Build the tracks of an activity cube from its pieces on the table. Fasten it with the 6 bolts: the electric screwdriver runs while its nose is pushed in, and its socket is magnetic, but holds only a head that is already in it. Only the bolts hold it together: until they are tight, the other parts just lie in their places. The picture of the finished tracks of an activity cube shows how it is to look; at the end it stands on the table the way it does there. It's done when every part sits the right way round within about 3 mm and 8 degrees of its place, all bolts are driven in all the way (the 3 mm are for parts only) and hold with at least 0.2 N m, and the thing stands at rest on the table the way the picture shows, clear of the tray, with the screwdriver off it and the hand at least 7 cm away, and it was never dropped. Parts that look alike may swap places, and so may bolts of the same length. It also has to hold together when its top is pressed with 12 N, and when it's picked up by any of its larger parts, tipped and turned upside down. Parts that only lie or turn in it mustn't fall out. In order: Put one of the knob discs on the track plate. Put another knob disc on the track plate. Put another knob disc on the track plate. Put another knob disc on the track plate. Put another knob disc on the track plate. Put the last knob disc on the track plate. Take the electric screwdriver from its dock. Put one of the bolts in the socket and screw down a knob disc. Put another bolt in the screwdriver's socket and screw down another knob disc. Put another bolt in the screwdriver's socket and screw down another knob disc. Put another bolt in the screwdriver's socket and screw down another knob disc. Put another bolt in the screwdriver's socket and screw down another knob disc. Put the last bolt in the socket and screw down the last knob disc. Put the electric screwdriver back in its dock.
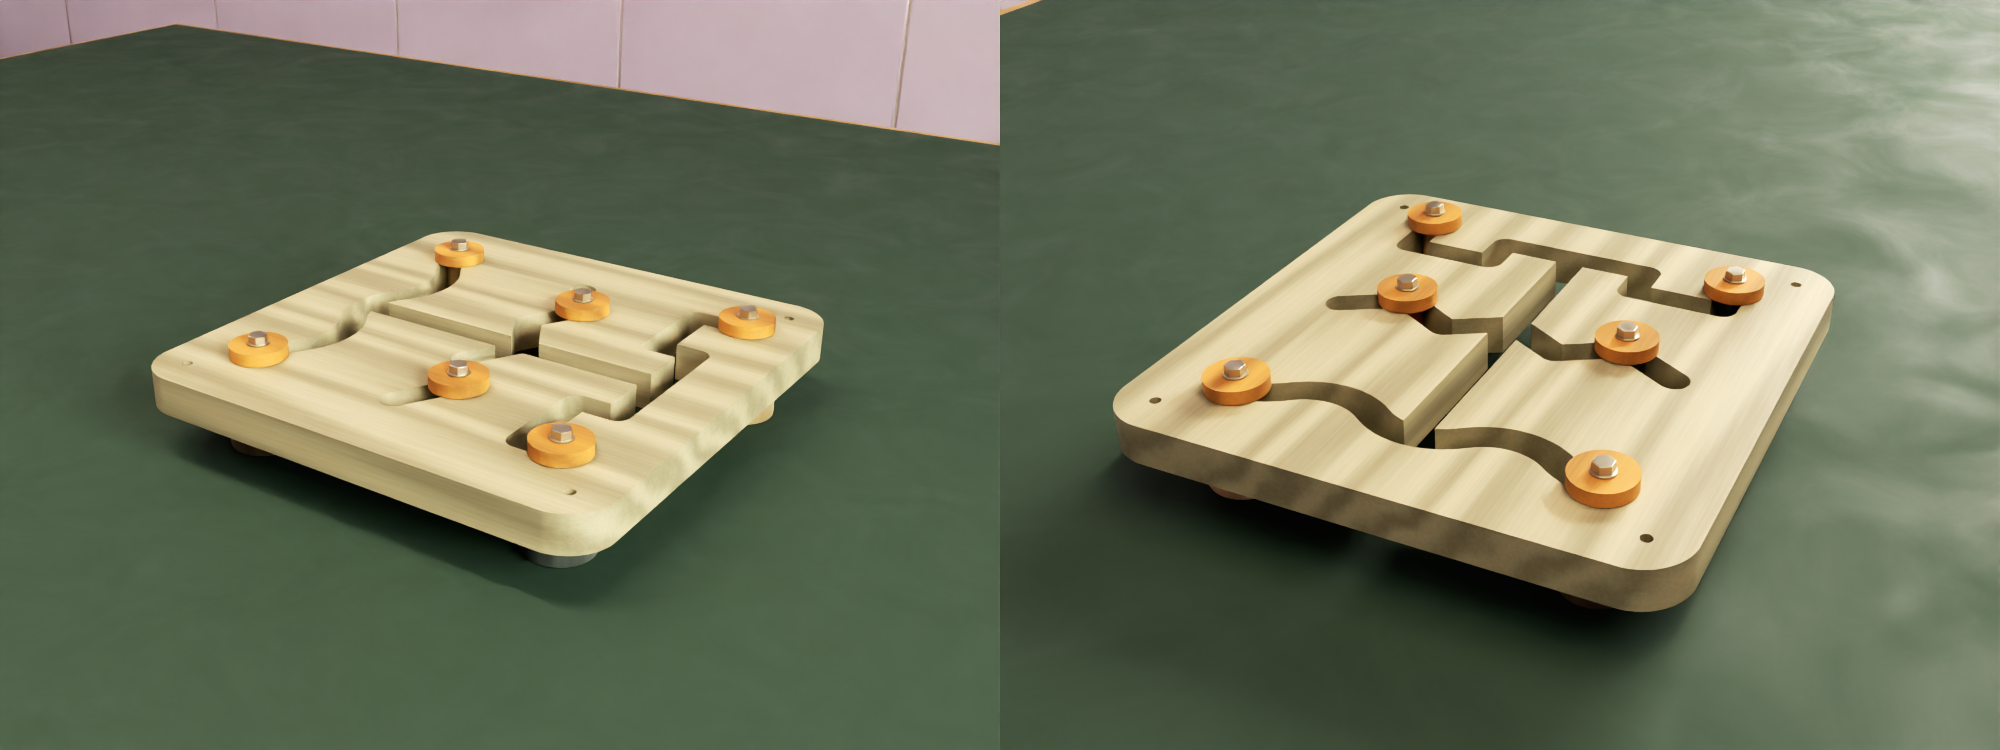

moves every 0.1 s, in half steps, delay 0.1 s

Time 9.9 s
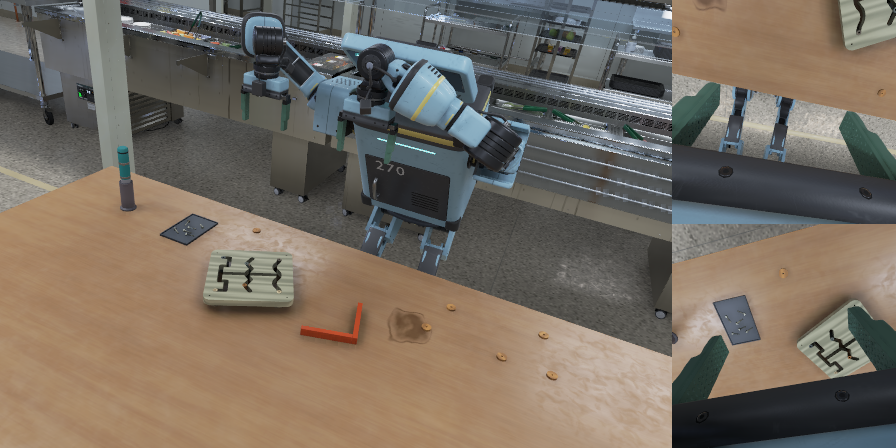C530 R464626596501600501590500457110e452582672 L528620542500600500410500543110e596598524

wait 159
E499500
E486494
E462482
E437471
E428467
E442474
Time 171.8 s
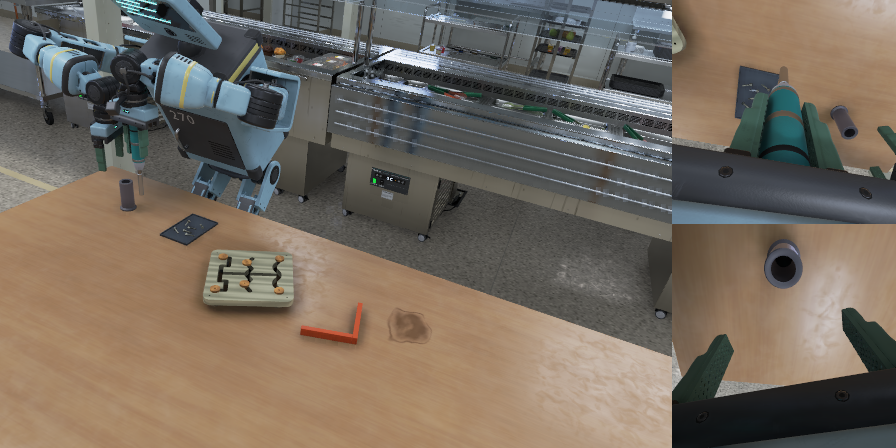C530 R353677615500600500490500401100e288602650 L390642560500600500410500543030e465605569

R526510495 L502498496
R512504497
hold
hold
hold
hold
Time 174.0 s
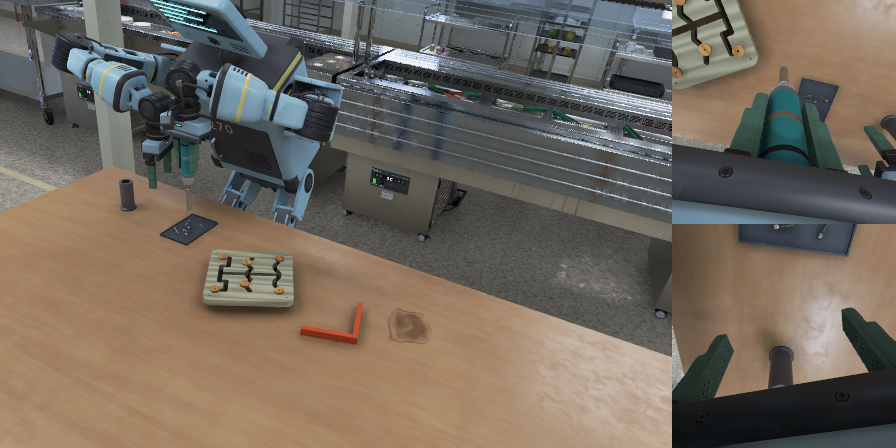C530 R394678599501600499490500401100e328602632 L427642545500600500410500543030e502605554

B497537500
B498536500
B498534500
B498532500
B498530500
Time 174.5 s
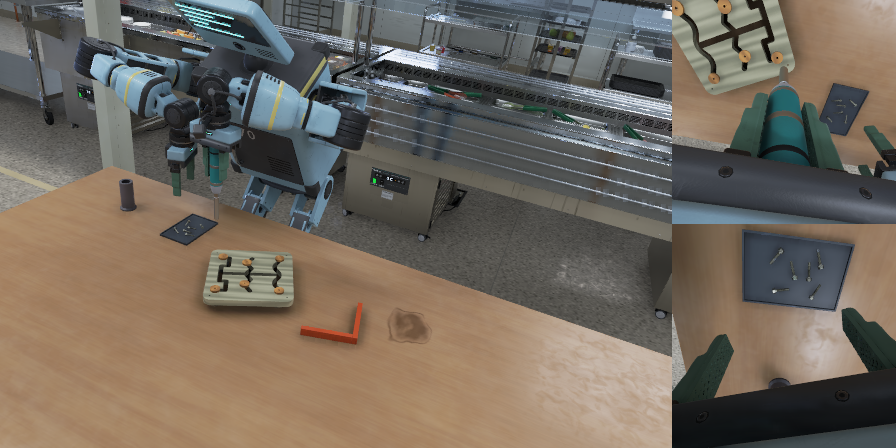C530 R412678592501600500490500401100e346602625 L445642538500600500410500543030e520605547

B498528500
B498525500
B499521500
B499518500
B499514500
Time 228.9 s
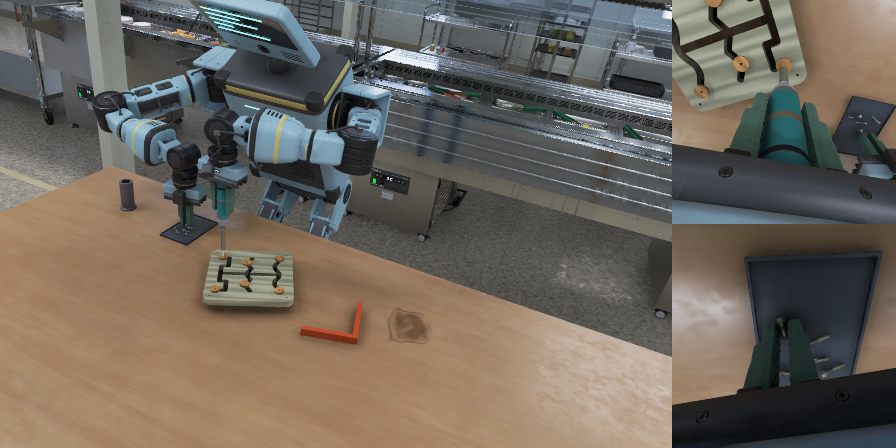C530 R409709593501600501597500475010e347643636 L446665541500600500410500543030e523616540

L499504503
hold
L500504500
L502508499
L503508501
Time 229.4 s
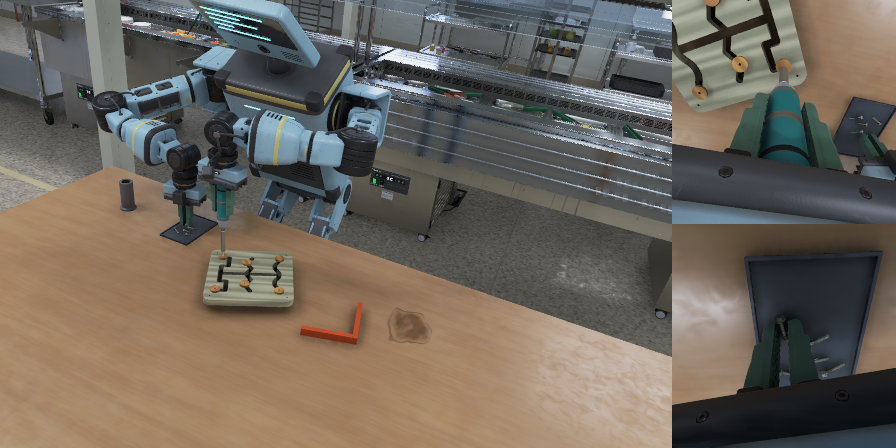C530 R409709593501600501597500475010e347643636 L446667541500600500410500543030e523617540

L503506501
L500506500
hold
L500500500
hold
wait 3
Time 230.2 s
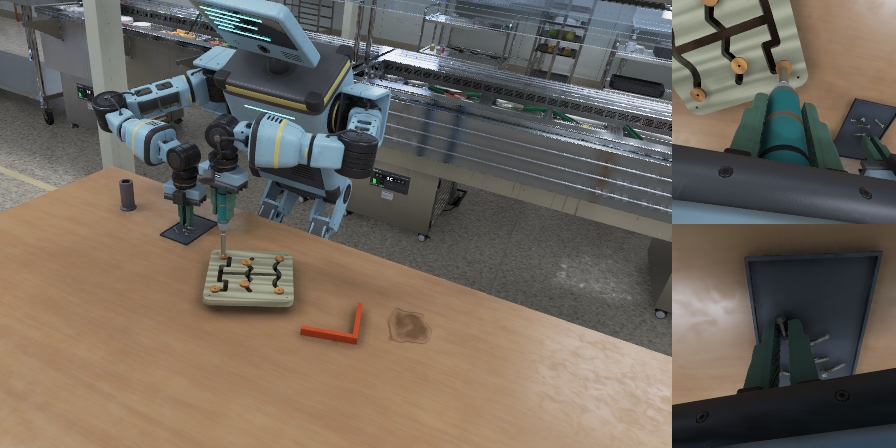C530 R409709593501600501597500475010e347643636 L446669541500600500410500543030e524618540

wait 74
R500500500500500500490
hold
hold
hold
L500500500
L501504502
L501508502
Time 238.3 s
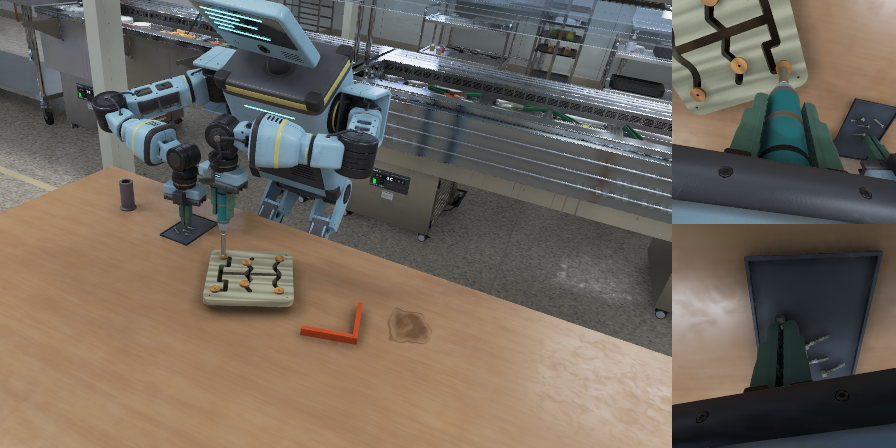C530 R409709593501600501597500475003e347643636 L446669541500600500410500543030e524618540

L503512501
L502512499
hold
R500494500
R500482500
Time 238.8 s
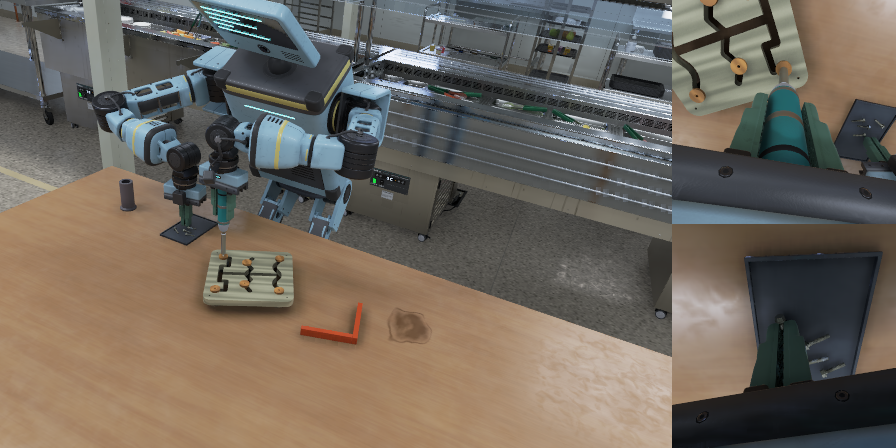C530 R409709593501600501597500475003e347643636 L446669541499600499410500543030e524619539

R500460500
R502436499502500499500 L500510500
R508430483514512496500
R521442455536532489500 L502508499
R533462433552548478500
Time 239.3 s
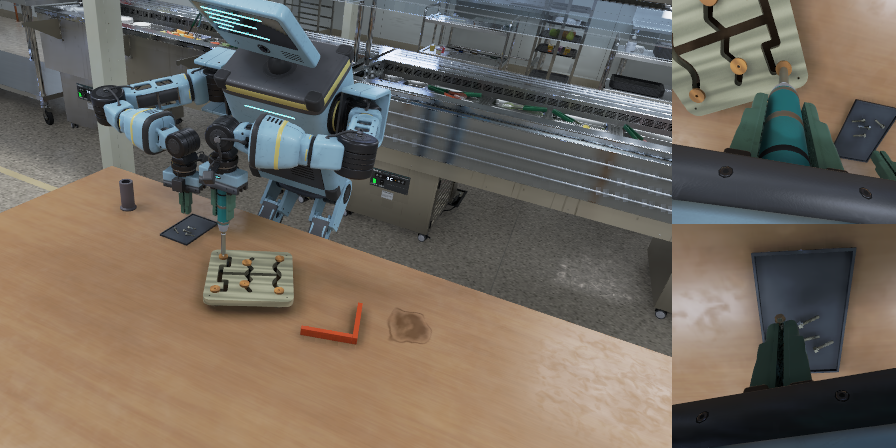C530 R411695590503600508595499468003e349637630 L446669541500600499410500543030e524619539

R536482427554552469500 L502510499
R536494424550554467500
R541498413544560462500
R545500401538566459500
R542502396528568463500 L502510499
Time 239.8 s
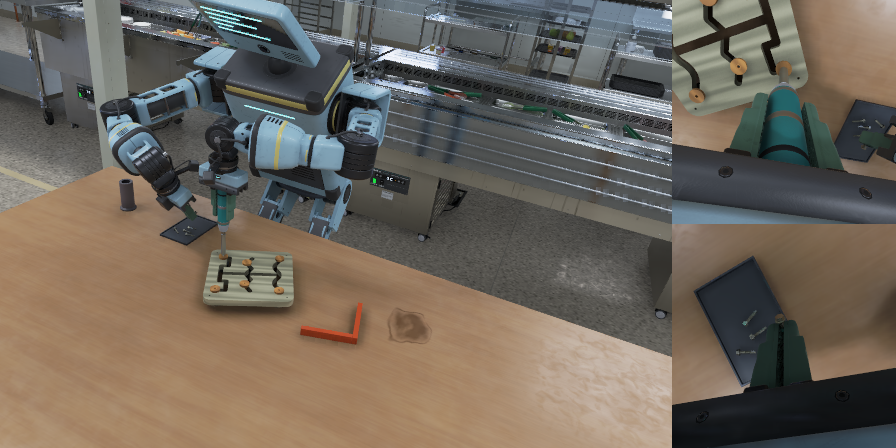C530 R421692569547579540566499425003e364645615 L446670541500600499410500543030e524619539

R538502394518568469500
R537502392509570477500e526520488
R538504394503568483500 L501508502
R549506399500562488500
R559508414499552491500 L501510502
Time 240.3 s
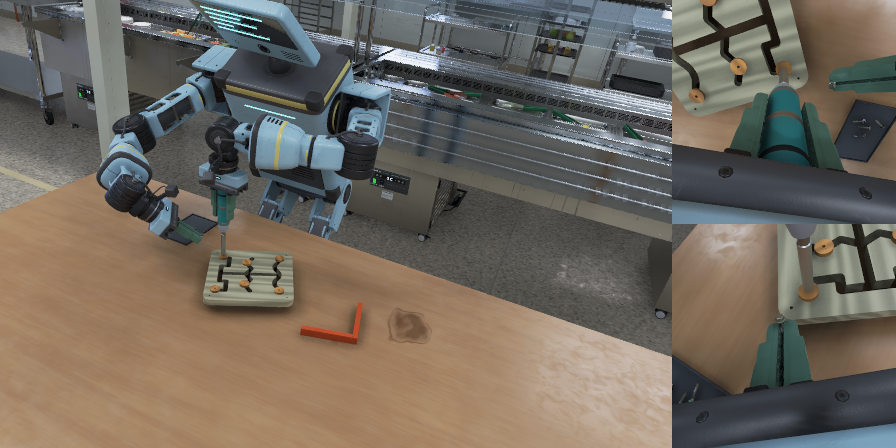C530 R433692541580559508509501400003e373651611 L446670541500600499410500543030e524619539

R563514447497530495500
R555524478497512499500 L500510500
R531530492
R508530497 L500510500
R499524498 L500510500
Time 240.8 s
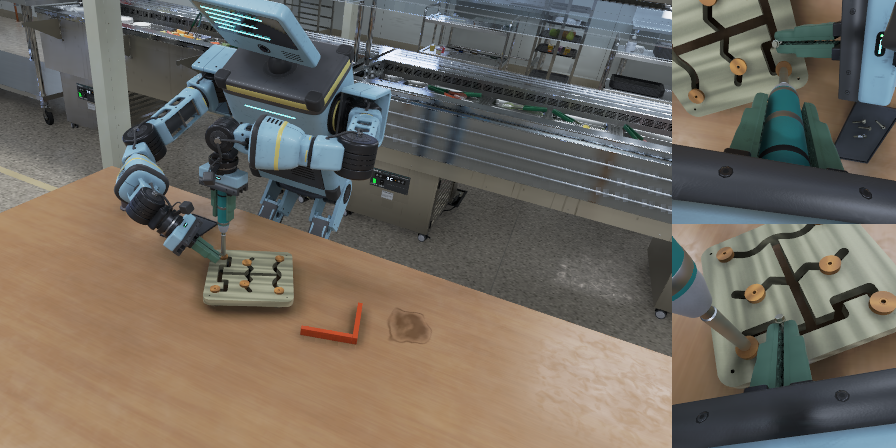C530 R446697531582556492490500401003e379656609 L446670541500600499410500543030e524619539

R499514498 L500510500
R499508498 L500510500
L500512500
hold
hold
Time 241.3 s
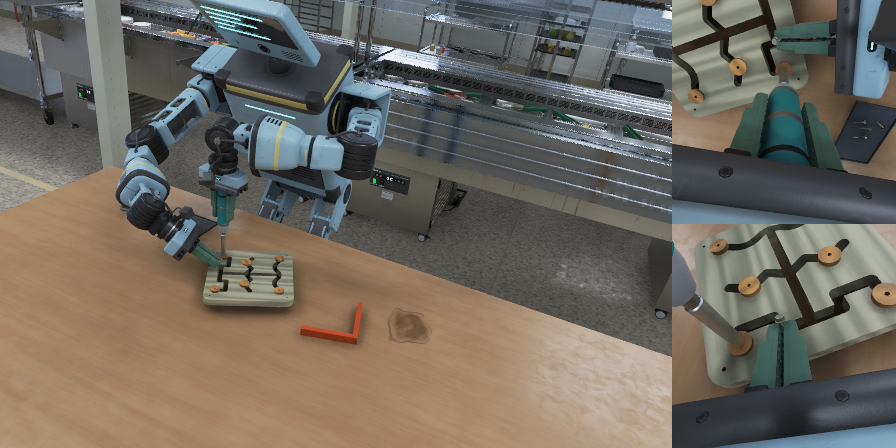C530 R446699531583556492490500400003e380656609 L446671541500600499410500543030e524619539

hold
L502510499
hold
hold
hold
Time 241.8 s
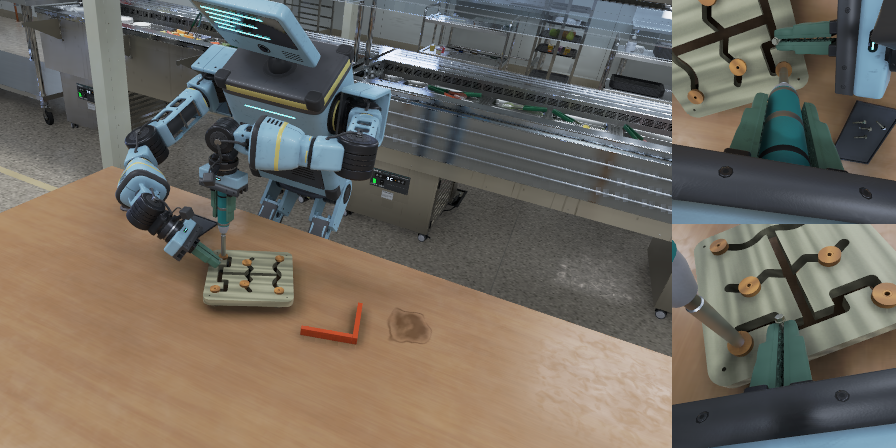C530 R446699531583556492490500400003e380656609 L446671541500600499410500543030e524619539

hold
L502510499
hold
L502510499
hold
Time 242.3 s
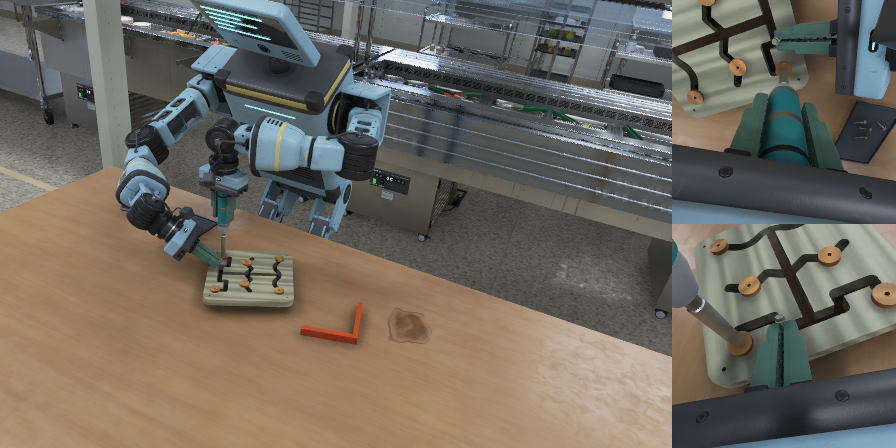C530 R446699531583556492490500400003e380656609 L446671541499600499410500543030e524619539

L503510501
hold
hold
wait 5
L501506502
L501498502
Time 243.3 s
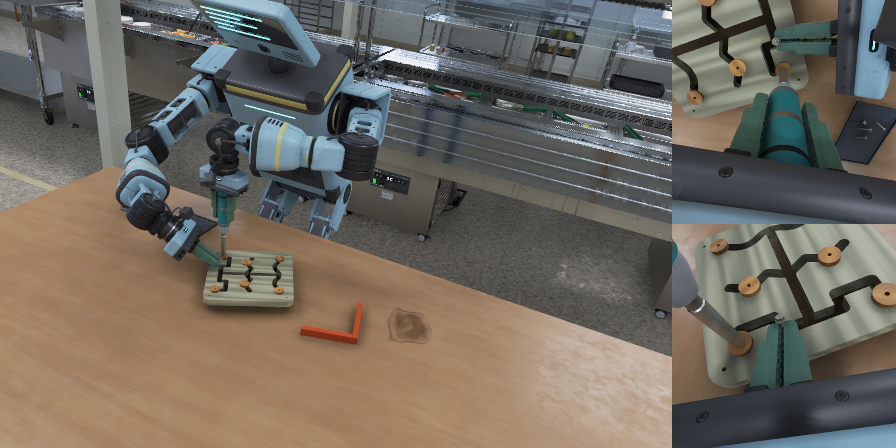C530 R446699531583556492490500400003e380656609 L446671541499600499410500543030e524619539

L503486501
L503470501
L504444499
L502424496e498456504
R500504500e497498499 L507420488
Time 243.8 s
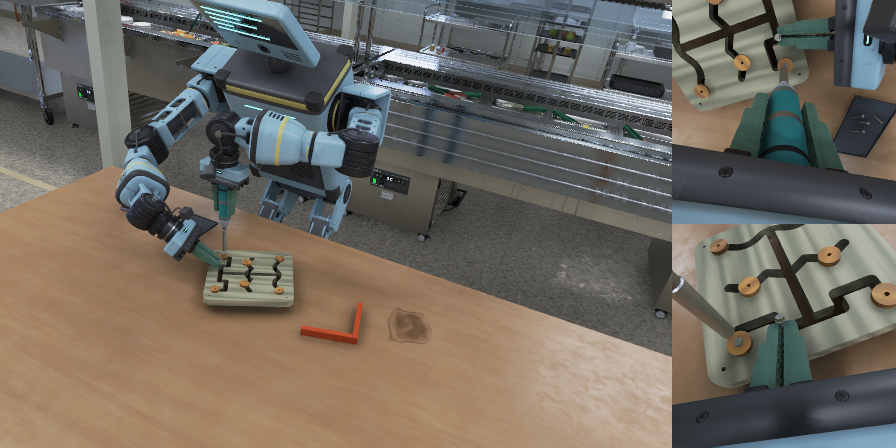C530 R445699531583556492490500400003e380657609 L447662541500600500410500543030e524614540

R500496500 L519428478
R506480501499500498500 L536444467
R516460502500500488500 L551474464
R531450504499500477500 L551490469
R549456509496498462500 L538502478
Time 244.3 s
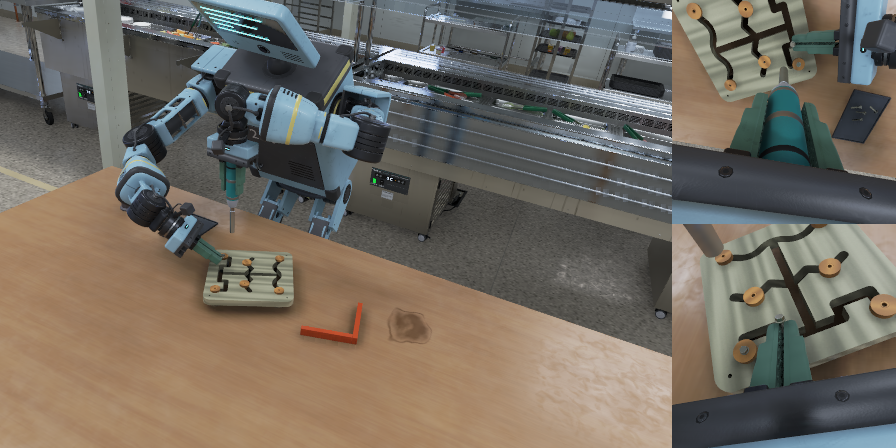C530 R448693531585551491490500401003e379656609 L456648534500600500410500543030e533609540

R556466513494500451500 L522504486
R549476513495500453500
R537484509496500462500 L502498499
R525490505497500473500
R514494503499500484500
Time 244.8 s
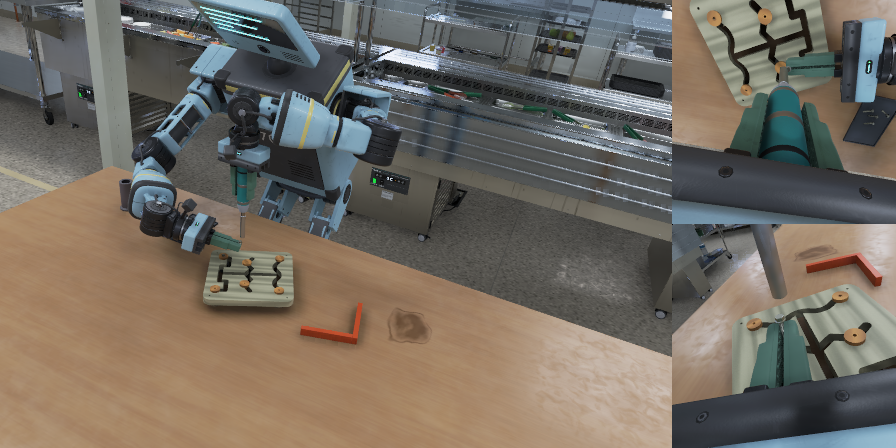C530 R460686534598516491490500400003e385669613 L460649532500600500410500543030e535609540

R507498503
hold
R500502500
hold
hold
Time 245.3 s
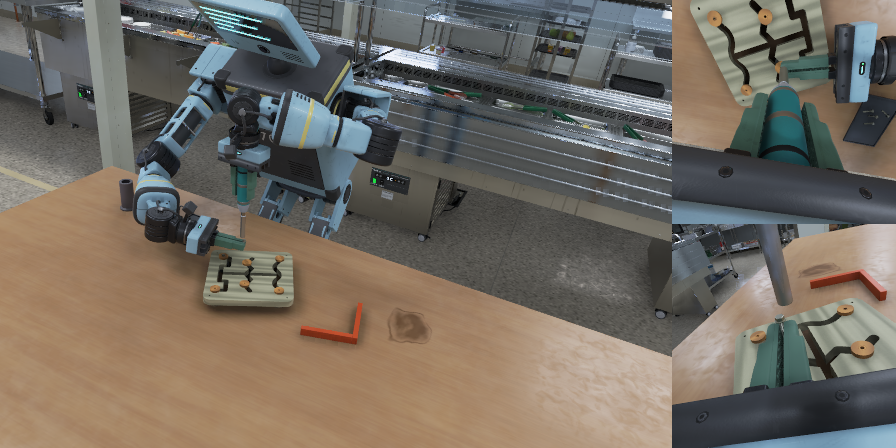C530 R462685534599512491491501400003e386670613 L460649532500600500410500543030e535609540

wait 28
L502504503
L504508507
L504510507
L503508508
L502508506
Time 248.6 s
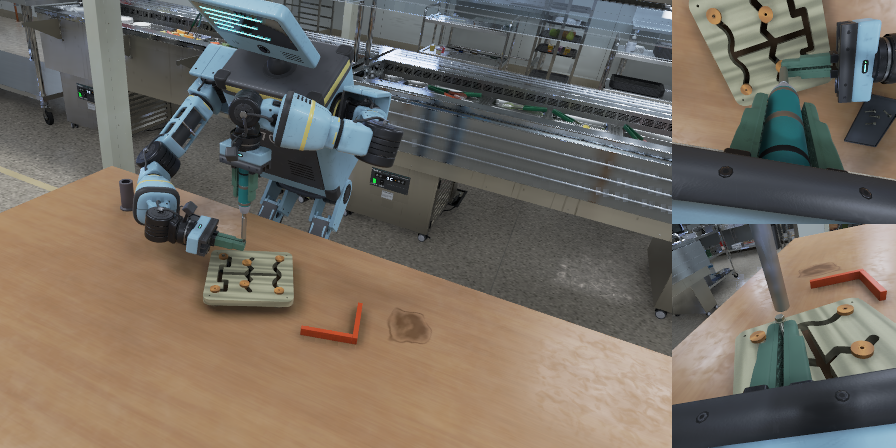C530 R462685534599512491491501400003e386670613 L461651533500600500410500543030e536610540

L501506502
L500504500
L500502500500504500500
R500498500 L498502501500516500500
L499502503500532500500
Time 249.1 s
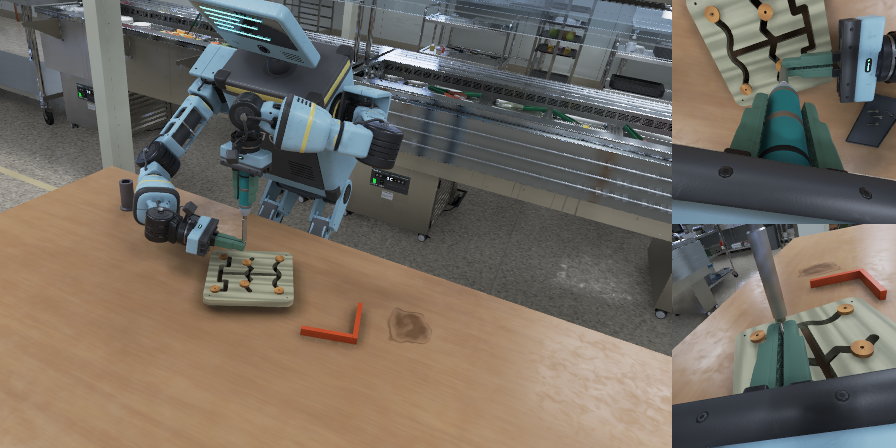C530 R462686534599512491491501400003e386670613 L461652533500600500411500546030e536611540

L499500503500552500500
L501500502500568500500e500502500
L501502502500574500500
L501504502500576500500
L501504502501578497500
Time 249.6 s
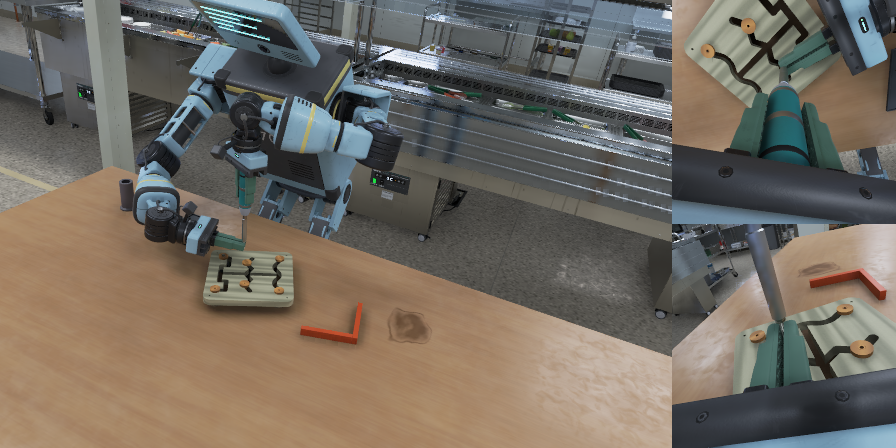C530 R462686534599512491491501400003e386669613 L460652534499600500449500586030e537613540

L501502502500578500500e497504499
L501500502500576500500
L501500502502570499500
L500502500501554497500
L500500500500534500500
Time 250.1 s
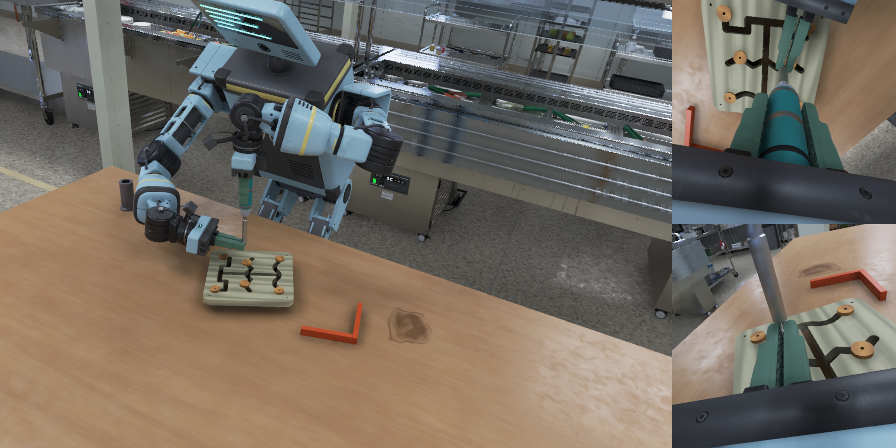C530 R462685534599512491491501400003e387669613 L460653534499600500516500599030e536615540

L500498500500508500500
L500498500500486500500
L499498498500470500500e498490501
Re493504500 L497500499500462500500
L498500501500466500500e498494501
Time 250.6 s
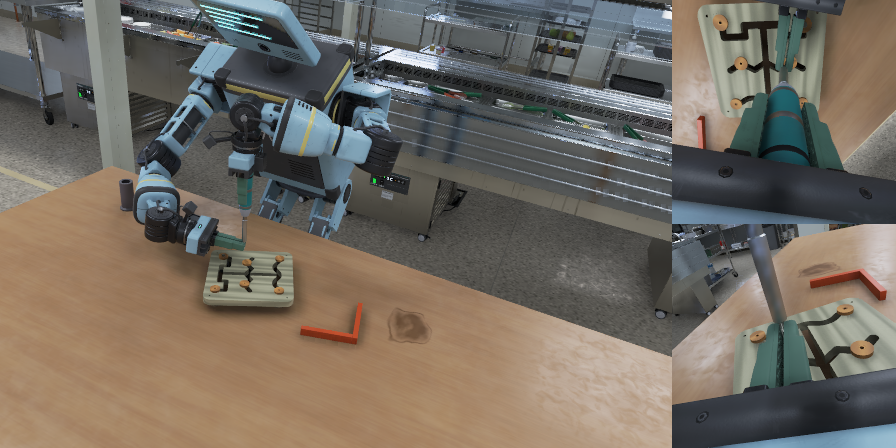C530 R462685534599512491490501400003e386669613 L460652534499600500510500600030e536614540

Re497504502 L498500501500478500500
L500494500500490500500e500492500
hold
hold
L500500500
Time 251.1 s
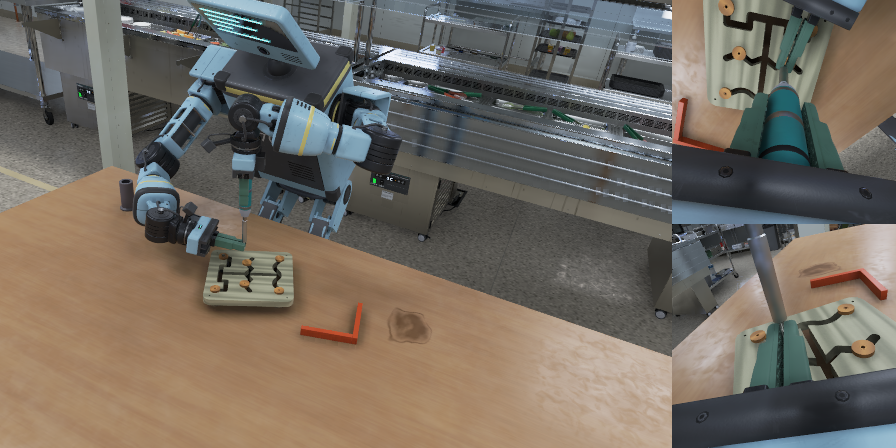C530 R462685534599511491491501400003e385670613 L460652534500600500496500600030e536613540

hold
hold
hold
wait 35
R500500500500500500514
R500500500500500500510
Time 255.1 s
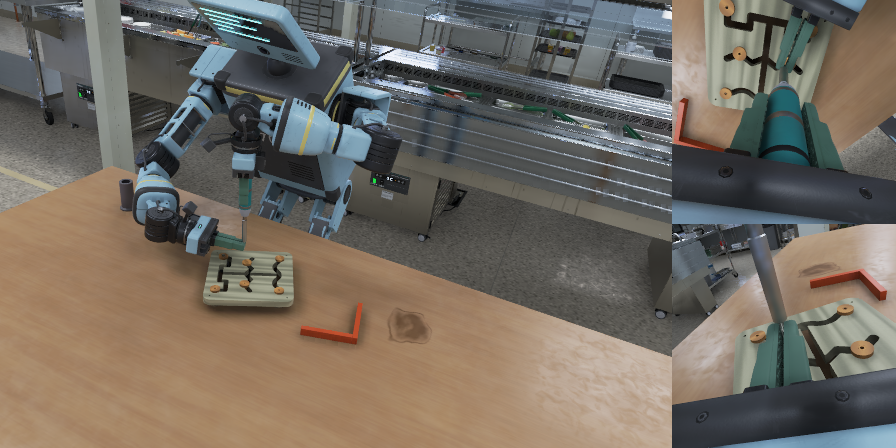C530 R462685534599512491491501400008e386670613 L460653534500600500496500600030e536613540

hold
R491500501
R479498504
R454496503 L497498495500494500500
R433494503 L494500487500484500500
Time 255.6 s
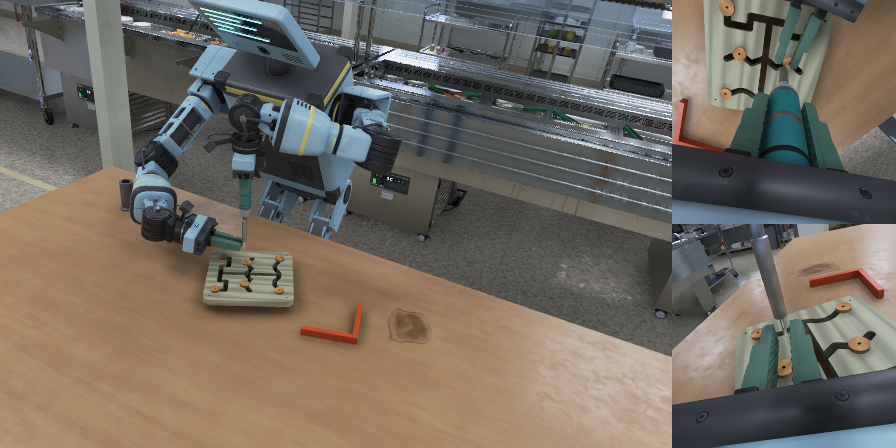C530 R457685535599512491491501400013e383669614 L460653534500600500494500600030e536614540

R424474504 L488502474500468500500
R435446507499502503500 L483504459498454501500
R453450516503508519500 L480504451498448501500
R471476529506514539500 L479504454500450500500
R479494538508518549500e419430536 L480504455500452500500
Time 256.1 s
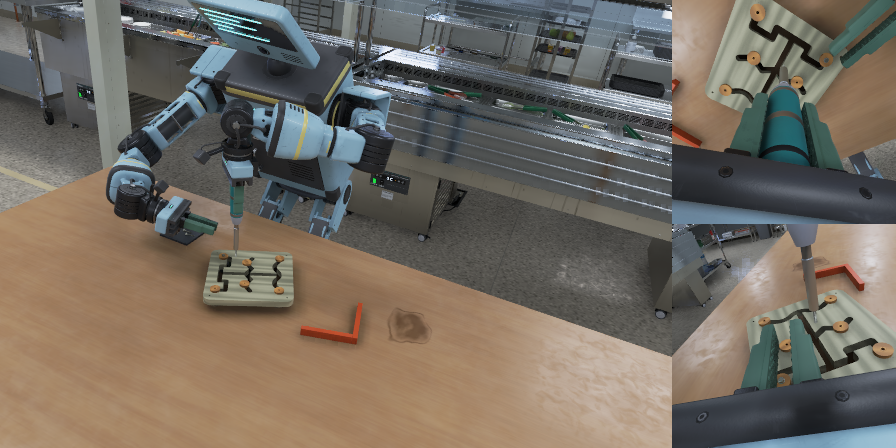C530 R441676538595527485484501401013e367661620 L455654523500600500456500590030e530614540

R476506544511524557500 L480504451500448500500
R471520550518528567500 L480504444498440501500
R466530553523532568500 L480510444497440499500
R465526549525538560500 L478514452497448499500e460498505
R468524547527544552500 L479520461500458500500
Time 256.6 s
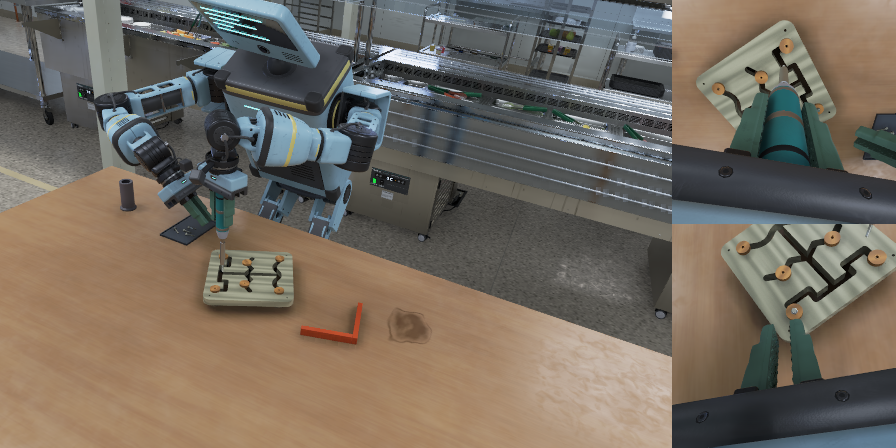C530 R433681552558576473457500410013e352634625 L450657509500600499417500556030e520614540

R470520546528552544500 L484522472500470500500
R473514544527560535500 L492520488498486501500
R476516547529570529500 L498520497498496501500
R477516546529580522500
R477516546527588516500e522478479
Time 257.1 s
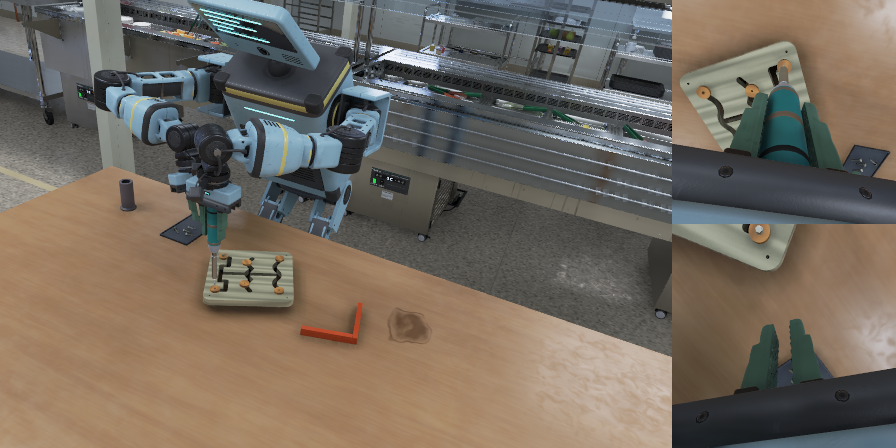C530 R426685564514596475413500450013e356621620 L448662505500600499410500543030e516617541

R478516543524592508500
R479512540519594504500
R481512541516594499500e502500499
R482508538511594498500 L500498500
R482512538509594496500
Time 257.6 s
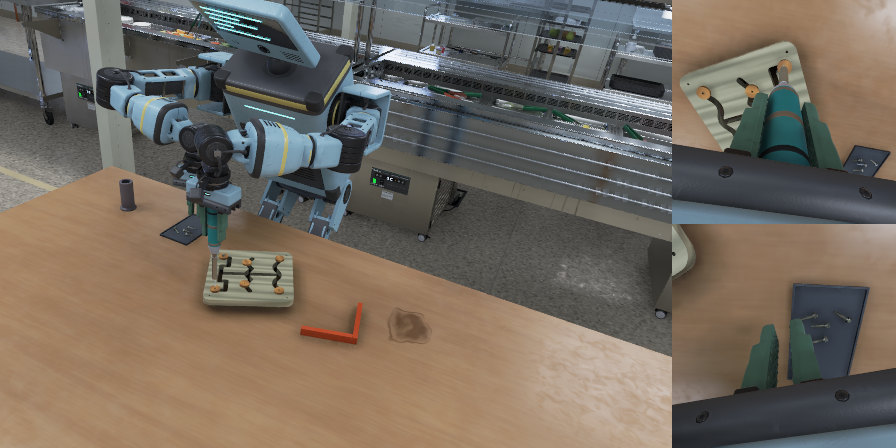C530 R421688575496599488406500535013e357619619 L448662505500600499410500544030e516615541

R486518538508594495500e489512509
R489516534507592496500
R490518533504590495500
R495524532503588493500
R495534529503584493500
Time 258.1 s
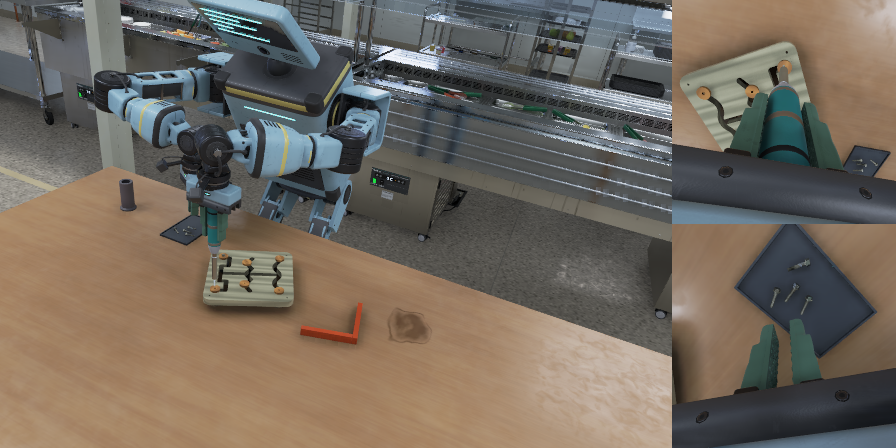C530 R418694584496600498465500594013e353624623 L448662505500600499410500544030e516616541

R496546524503570493500e491528515
R498552518502552496500
R498544511501528497500
R499532506
hold
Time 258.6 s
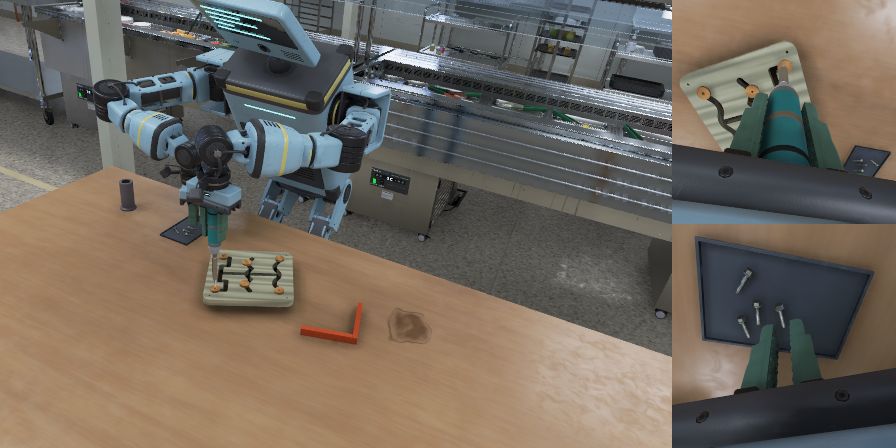C530 R417705588499600501504499600013e352632626 L448663505500600499410500544030e516616541

R500504500
hold
hold
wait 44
L501498502
R500506500500502500500 L502500506
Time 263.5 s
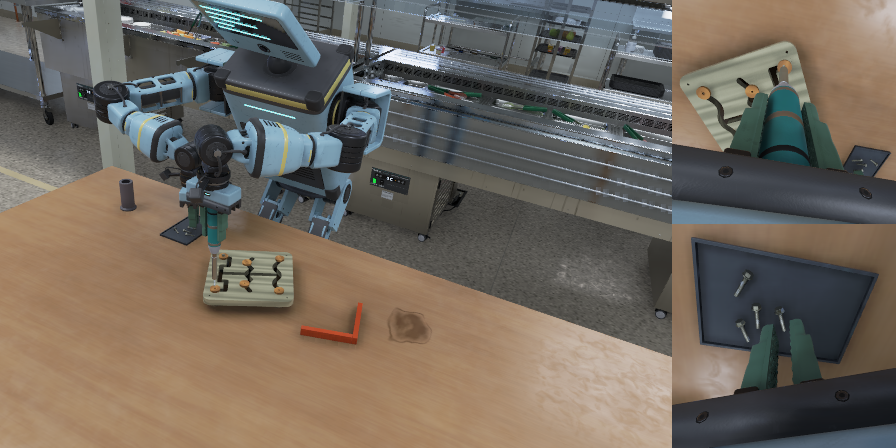C530 R417706588499600501504499600013e352632626 L448662505500600499410500544030e517616541

R501510497500504500500 L503500508
R501512497500504500500 L502504506
R502510499 L501504504
R502508499 L499504503
R502506499 L498504501
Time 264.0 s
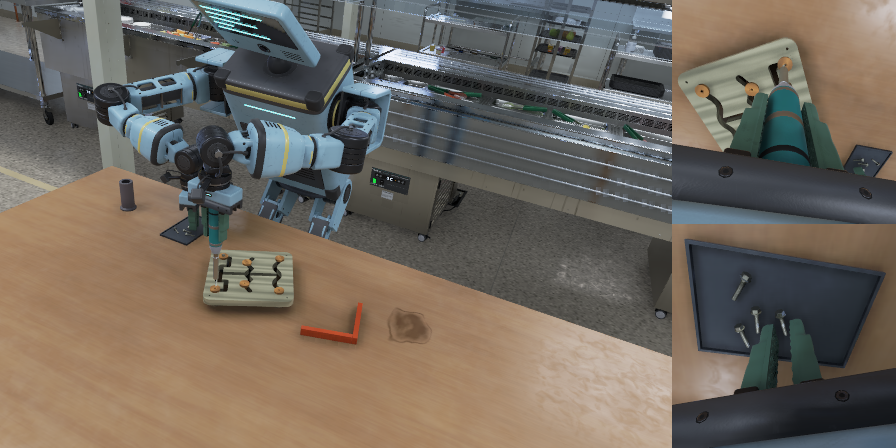C530 R418708587499600501506499600013e352634625 L448663506500600499410500544030e518616541

R500506500 L500504500
R498506501500502500500 L500504500
L500504500
L498504501
L498504501
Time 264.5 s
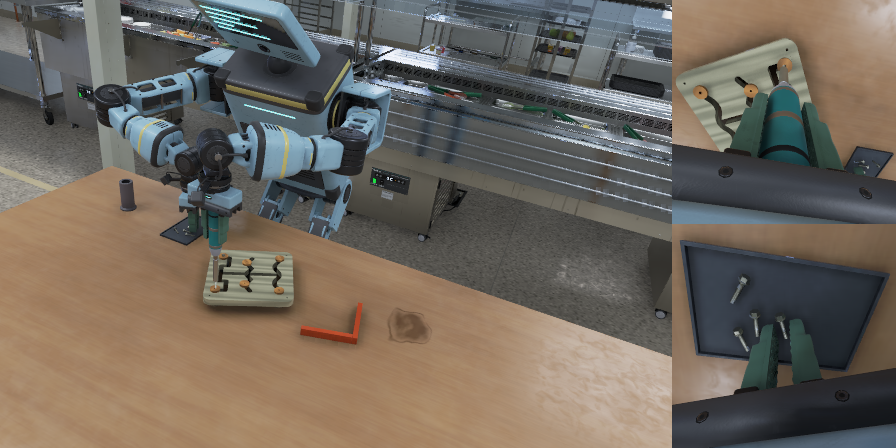C530 R418709588499600501507499600013e352634625 L448665506500600499410500544030e518617540

L500504500
L500506500
L499510498
L499498498
hold
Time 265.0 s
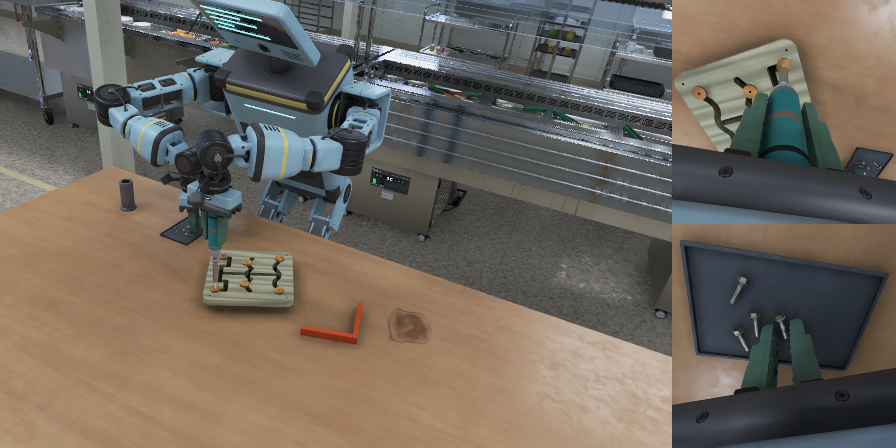C530 R418709588499600501507499600013e352634625 L448665506500600499410500544030e517617541

hold
hold
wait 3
L498494501
L498490501
L499488498
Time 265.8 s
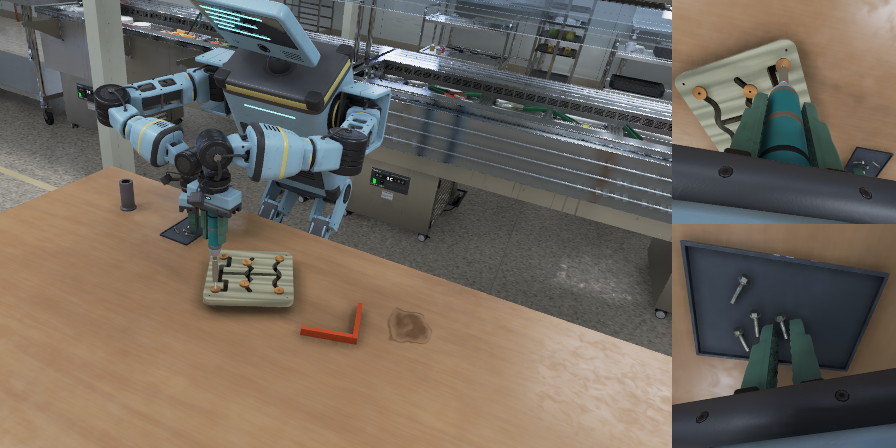C530 R418709588499600501507499600013e352634625 L448665506500600499410500544030e517617541

L499490498
L499492498
L499492496
hold
hold
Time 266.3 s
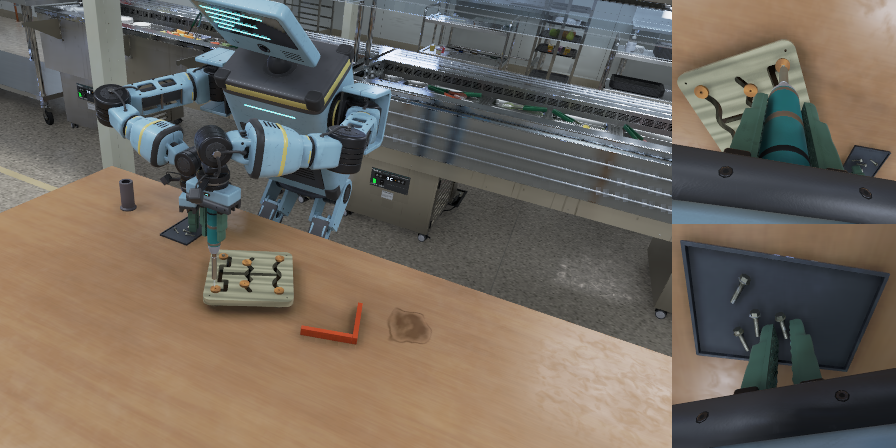C530 R418709588499600501507499600013e352634625 L447663505500600499410500544030e516616541

L500498500500498500500
hold
hold
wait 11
L501500502
L503502505
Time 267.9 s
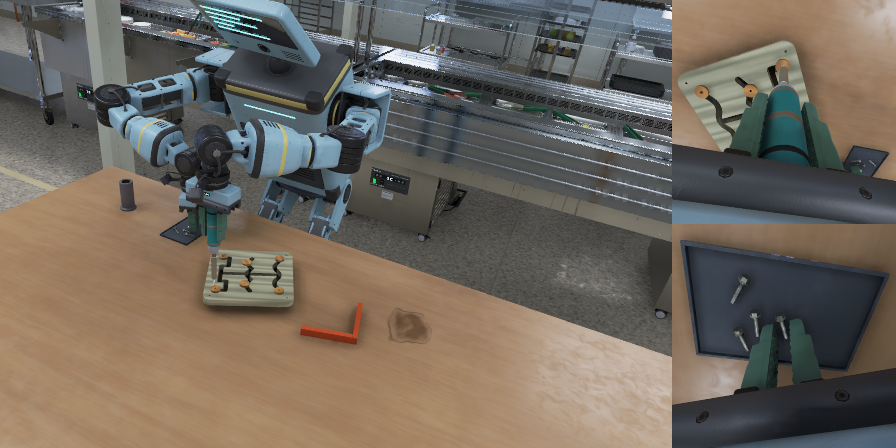C530 R418709588499600501507499600013e352634625 L447663506500600499410500543030e516616541

L503502505
L502504503
L501504502
L500504500
L500504500
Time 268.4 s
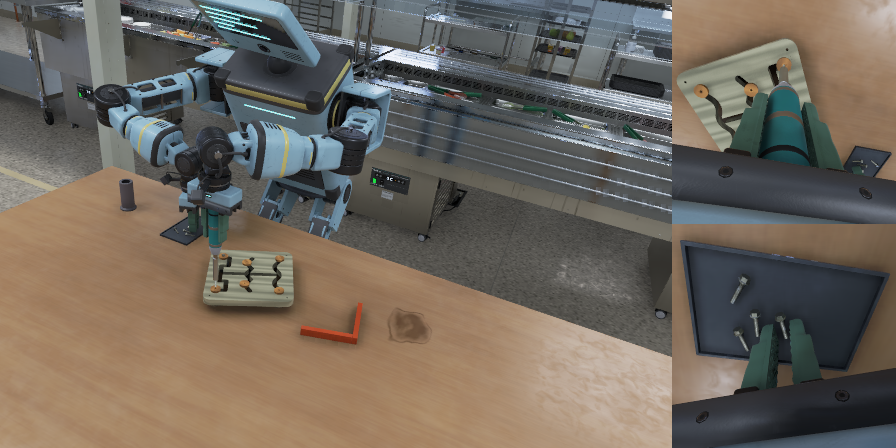C530 R418709588499600501507499600013e352634625 L448664506500600499410500543030e518617541

L498504501
L498504501
L498504501
L501506502
L500506500
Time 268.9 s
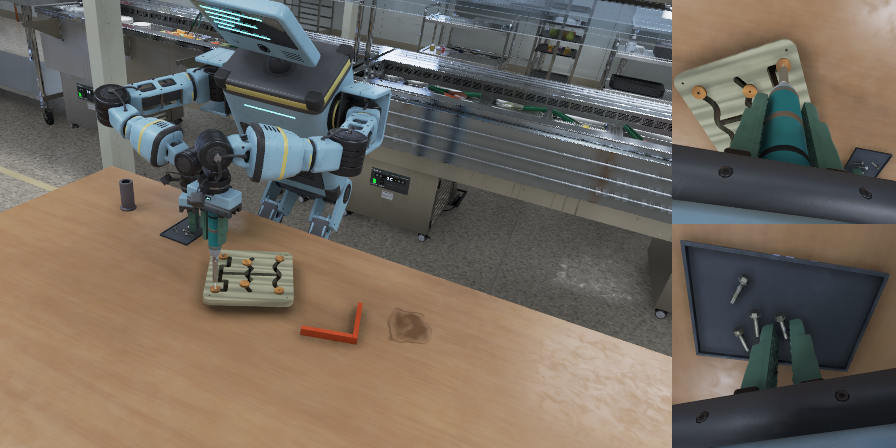C530 R418709588499600501507499600013e352634625 L448666506500600499410500543030e518618540

L500504500
L498504501
L498506501
L500508500
L500508500
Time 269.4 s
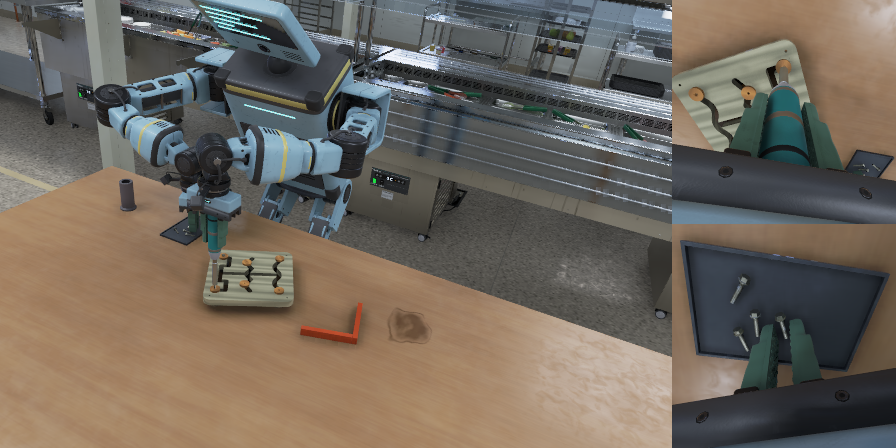C530 R418709588499600501507499600013e352634625 L448668506500600499410500543030e517619540

L500506500
L500504500
hold
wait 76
R500502500500500500487
hold
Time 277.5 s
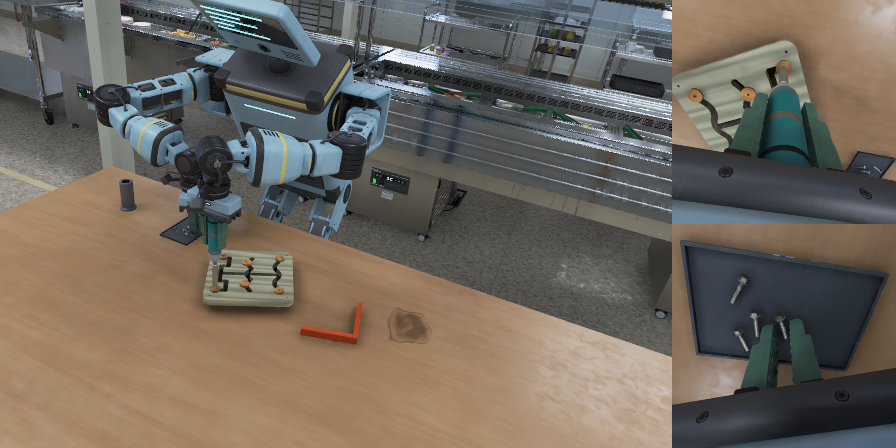C530 R418709588499600501507499600013e352634625 L448669506500600499410500543030e517620540

hold
hold
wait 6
R500494500
R500482500
R502462499500492500500
